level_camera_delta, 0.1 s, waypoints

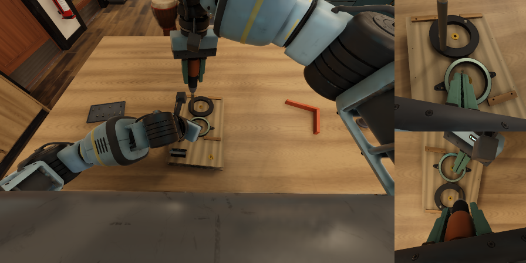R -13 283 363, -4 100 -8, -97 -6 -23, 36. L -12 426 285, 34 75 57, 86 0 -51, 2. Base. Camera 475, 0 86 52, 100 0 0

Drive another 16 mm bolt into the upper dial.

R496502503501468501464 L497515500497499503498 B500500500
